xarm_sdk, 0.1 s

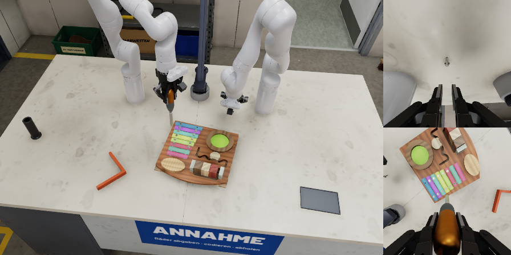R 302 -99 259, 2 3 -100, 76 -64 0, 34. L 95 178 69, -52 10 -85, -19 -98 0, 18. Camera 1191 88 1103, -65 -7 -75, -11 99 0
right.set_servo_cartesian([302.3, -98.9, 258.9, -179.9, -1.8, 49.8])
right.set_gripper_position(339)
left.set_servo_cartesian([95.1, 177.8, 69.5, 180.0, 32.1, -11.0])
left.set_gripper_position(179)

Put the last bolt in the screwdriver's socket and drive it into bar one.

right.set_servo_cartesian([302.4, -98.9, 259.8, -179.8, -1.8, 49.8])
right.set_gripper_position(0)
left.set_servo_cartesian([109.6, 174.5, 53.5, 180.0, 32.1, -10.0])
